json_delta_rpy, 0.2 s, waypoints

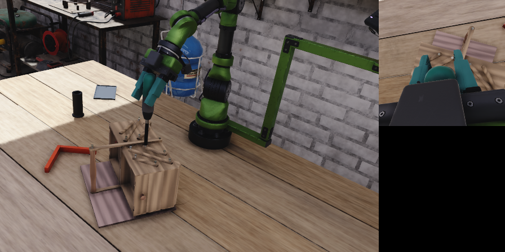R 433 50 321, 61 0 -79, 1 -100 0, 37. Camera 1016 626 708, -71 -51 -49, -63 77 12

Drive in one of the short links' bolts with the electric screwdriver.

{"arm": {"position": {"x": 0.9, "y": 0.6, "z": -2.0}, "rotation": {"roll": 0.4, "pitch": -0.6, "yaw": 0.1}, "grip": 0.29}}
